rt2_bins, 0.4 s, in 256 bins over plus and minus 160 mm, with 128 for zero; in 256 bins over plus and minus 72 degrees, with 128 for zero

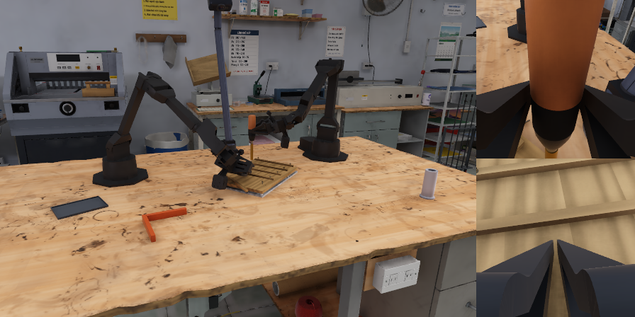R 280 -31 796, -41 62 -67, 84 55 -1, 3. L 128 56 927, -28 -91 -30, -96 29 0, 30. Camera 1417 -471 1230, -90 33 -29, 34 94 1

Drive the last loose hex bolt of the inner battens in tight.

0 128 128 128 128 128 128 245 128 127 124 128 128 124 179
